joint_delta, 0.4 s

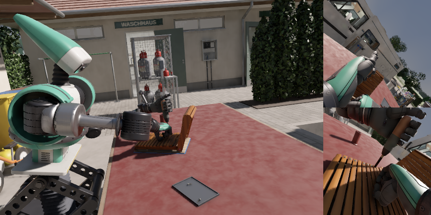R joints 90 10 -103 94 25 -41 76, 492 208 35, 16 28 -95, 70 64 31, 0, tips 18 37 105, 19 58 109, 6 43 74, -10 40 66, -22 39 59. L joints 9 35 13 107 124 -49 9, 514 227 223, 5 -100 7, -98 -7 -19, 0, tips 54 -100 78, 22 -51 85, 5 -51 85, -12 -48 83, -30 -55 83. Torso joints 182. Base. Camera 361 -936 481, 11 97 -22, 99 -14 -9

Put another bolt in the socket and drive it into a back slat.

R494499499497490500504501t500498501i499500500m499500500r500500499l501500500 L489511501512494516528501t500500500i500500493m500501492r500500494l500503495 B500500500
